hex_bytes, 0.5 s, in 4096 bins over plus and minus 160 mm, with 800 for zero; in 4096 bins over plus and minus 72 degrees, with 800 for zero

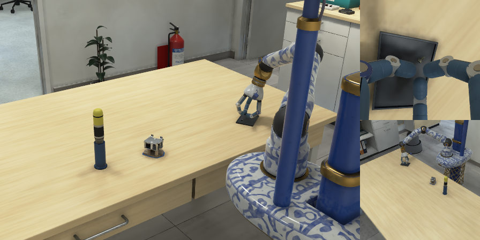R 311 856 1847, -32 94 -13, -76 -17 63, 11, tips 0 -14 133, 12 7 133, -12 7 132. Base. Camera 884, 1 43 90, 100 -3 0

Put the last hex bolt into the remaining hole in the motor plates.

8278008B08048037F2EB2800800800800800800800800800800800800
